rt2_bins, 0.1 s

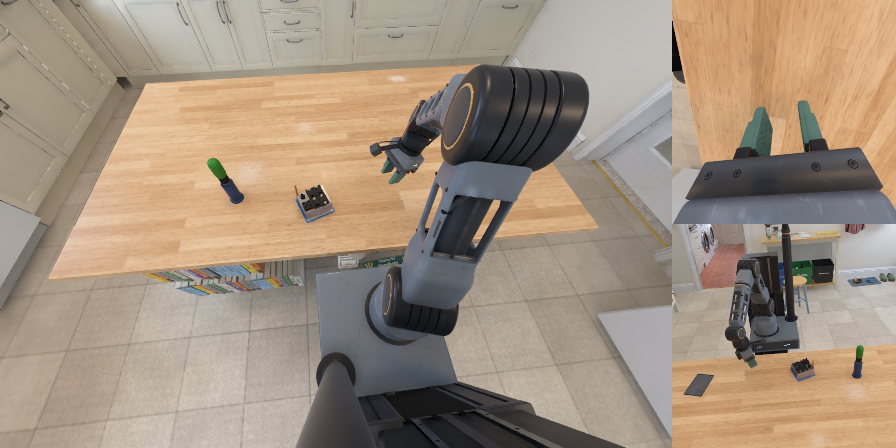R 443 -63 111, -5 26 -96, 95 31 4, 35. Base. Camera 4 159 654, 47 -5 -88, -11 -99 0

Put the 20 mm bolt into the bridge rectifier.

0 131 109 128 126 127 129 161 128 128 128
